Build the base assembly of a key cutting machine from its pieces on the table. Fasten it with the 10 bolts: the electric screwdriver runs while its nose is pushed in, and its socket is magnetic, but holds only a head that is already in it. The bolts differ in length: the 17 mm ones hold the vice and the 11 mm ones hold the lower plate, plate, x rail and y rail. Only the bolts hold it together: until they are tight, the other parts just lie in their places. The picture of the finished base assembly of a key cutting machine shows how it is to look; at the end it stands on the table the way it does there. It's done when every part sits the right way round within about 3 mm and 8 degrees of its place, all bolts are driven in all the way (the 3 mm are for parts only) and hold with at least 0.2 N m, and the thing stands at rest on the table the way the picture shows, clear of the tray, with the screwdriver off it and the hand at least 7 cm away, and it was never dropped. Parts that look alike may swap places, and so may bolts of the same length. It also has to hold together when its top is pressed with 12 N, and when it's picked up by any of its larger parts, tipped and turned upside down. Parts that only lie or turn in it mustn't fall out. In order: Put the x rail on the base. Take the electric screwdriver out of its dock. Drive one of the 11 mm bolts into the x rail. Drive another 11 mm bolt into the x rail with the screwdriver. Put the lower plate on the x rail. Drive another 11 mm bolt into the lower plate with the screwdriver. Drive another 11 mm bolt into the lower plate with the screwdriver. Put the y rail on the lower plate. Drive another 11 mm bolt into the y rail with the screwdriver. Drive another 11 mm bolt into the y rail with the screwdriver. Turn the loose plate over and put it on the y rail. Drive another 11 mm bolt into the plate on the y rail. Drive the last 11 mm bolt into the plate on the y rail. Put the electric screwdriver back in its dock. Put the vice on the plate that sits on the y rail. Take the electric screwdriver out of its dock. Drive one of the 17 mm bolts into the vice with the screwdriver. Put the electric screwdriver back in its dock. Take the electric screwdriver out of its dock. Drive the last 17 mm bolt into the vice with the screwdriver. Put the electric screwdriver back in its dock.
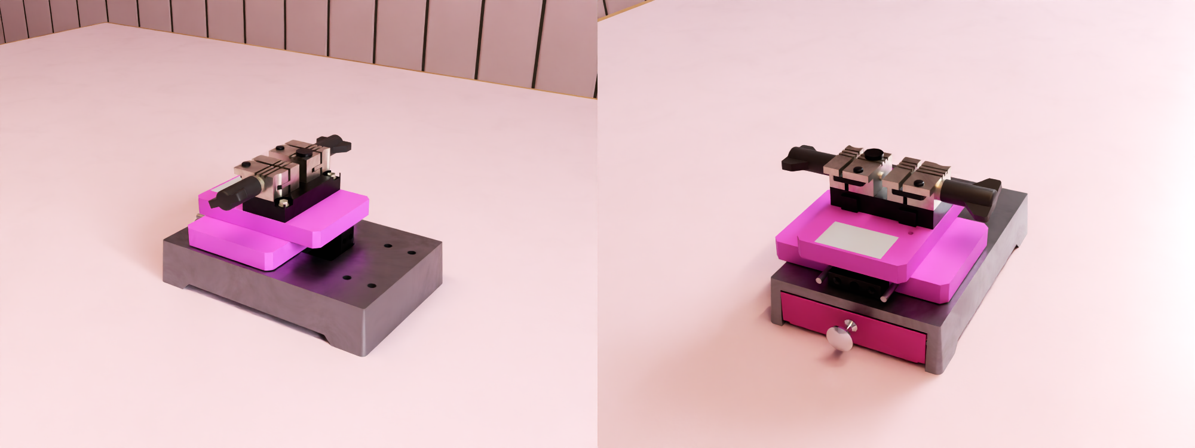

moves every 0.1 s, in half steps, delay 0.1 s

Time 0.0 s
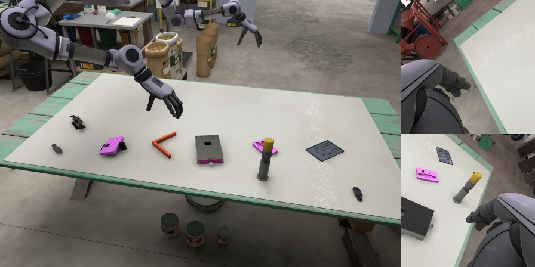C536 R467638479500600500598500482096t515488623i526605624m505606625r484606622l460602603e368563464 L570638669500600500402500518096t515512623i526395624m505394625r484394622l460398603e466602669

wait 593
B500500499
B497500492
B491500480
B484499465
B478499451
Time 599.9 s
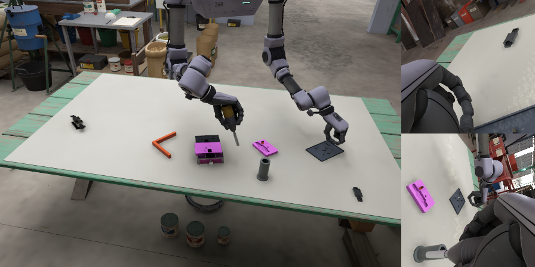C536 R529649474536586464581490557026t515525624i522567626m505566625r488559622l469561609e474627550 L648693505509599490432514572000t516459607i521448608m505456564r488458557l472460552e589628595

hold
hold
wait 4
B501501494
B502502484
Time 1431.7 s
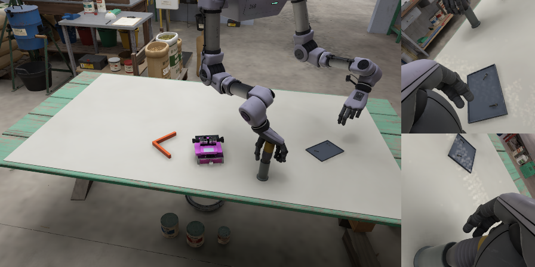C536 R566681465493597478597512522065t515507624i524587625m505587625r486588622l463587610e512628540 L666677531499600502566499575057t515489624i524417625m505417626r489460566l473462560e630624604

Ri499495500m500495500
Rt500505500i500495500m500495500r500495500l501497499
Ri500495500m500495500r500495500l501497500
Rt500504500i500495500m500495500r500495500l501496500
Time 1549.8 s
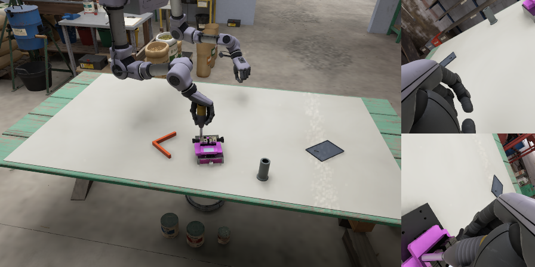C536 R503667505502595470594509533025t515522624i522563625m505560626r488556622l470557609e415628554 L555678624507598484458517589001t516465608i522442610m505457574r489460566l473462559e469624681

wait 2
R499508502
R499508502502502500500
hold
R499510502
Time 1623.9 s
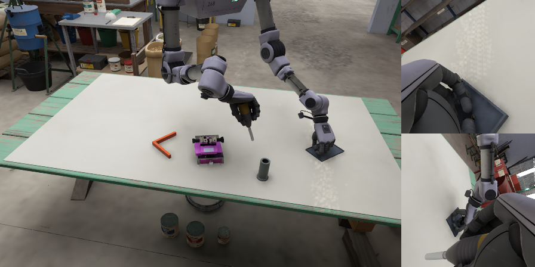C536 R545649482540588476572486568026t515525624i522567625m505565625r488560622l469561610e471628541 L634709508500600500481500598000t516465608i522442609m505457574r489460566l473462559e584619582

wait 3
Li500499500
L500504500
hold
Li500499501
Lt500498501i500502501
Lt500496501i500504501
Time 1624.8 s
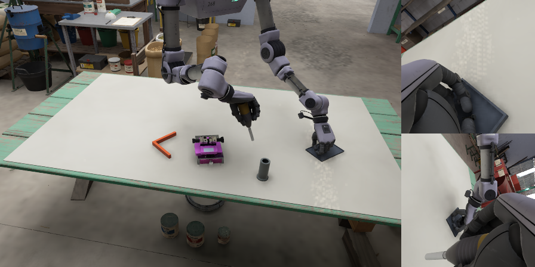C536 R545649482540588476572486568026t515525624i522567625m505565625r488560622l469561610e471627541 L634709508500600500481500598000t516465608i522442609m505457574r489460566l473462559e584618582

L500502502
L499502502t500497500i500505500
Lt499497500i499505500
hold
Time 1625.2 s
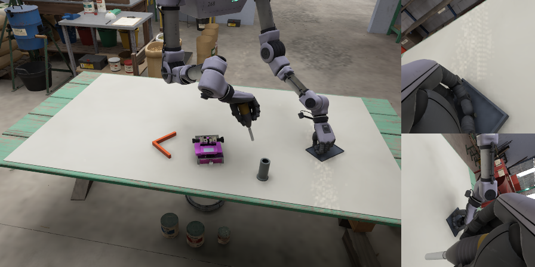C536 R545649482540588476572486568026t515525624i522567625m505565625r488560622l469561610e471628541 L634709508500600500481500598000t516461608i521447609m505457574r489460566l473462559e584619582

Lt500501500i500500499
Lt501498498i500502498m500500498r500500498l500500498
Lt501497498m500500497r500500497
Li500503499m500500497l500500497
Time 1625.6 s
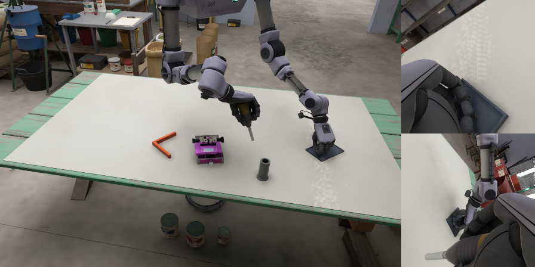C536 R545649482540588476572486568026t515525624i522567625m505565625r488560622l469561610e471628541 L634709508500600500481500598000t515460608i521448609m505457574r489460566l473462559e584619582

Lm500500497r500500497
L500500500m500500497r500500497l500500498
L500496500m500500497l500500498
L500490500i500503498m500500497r500500497l500500498
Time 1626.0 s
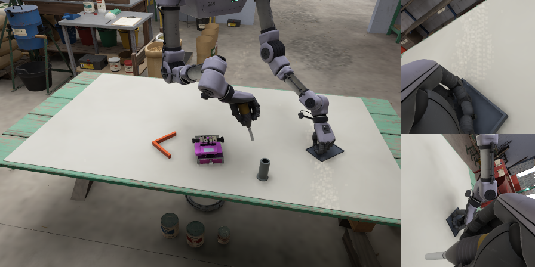C536 R545649482540588476572486568026t515525624i522567625m505565625r488560622l469561610e471628541 L634709508500600500481500598000t515460607i521449609m505456569r489460562l473462556e584619582

L500480500m500500497r500499498l500499498
L500472500r500499498l500499498
L500466500m500499498
L500470502r500499499l500499499
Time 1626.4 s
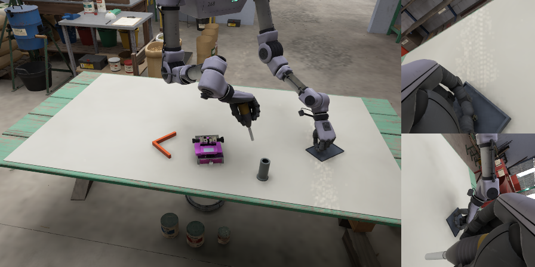C536 R545649482540588476572486568026t515525624i522567625m505565625r488560622l469561610e471628541 L634705508500600500481500598000t515460607i521449609m505456566r488459559l473461553e582620584

L502478500
L500490500r500499499
L500496500t502497499
hold
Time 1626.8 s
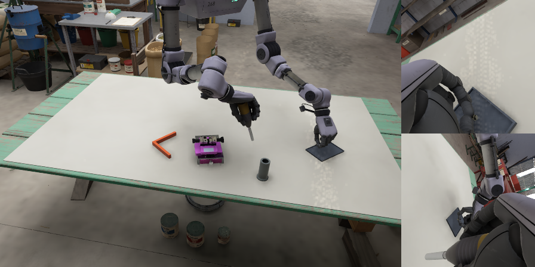C536 R545649482540588476572486568026t515525624i522567625m505565625r488560622l469561610e471628541 L634700508500600500481500598000t515460607i521449609m505455565r488458558l472461552e580621587

Li500503498
Lt501497499
hold
hold
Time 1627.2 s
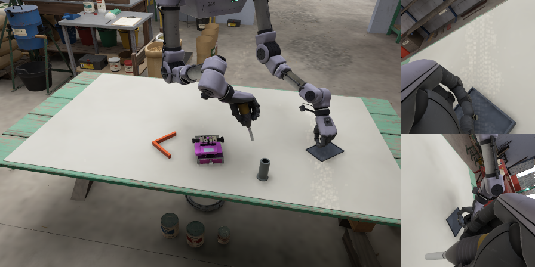C536 R545649482540588476572486568026t515525624i522567625m505565625r488560622l469561610e471628541 L633700508500600500481500598000t515460607i521449609m505455565r488458557l472461552e580622587

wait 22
Lt502497499
Ri498474490
hold
Li500504498
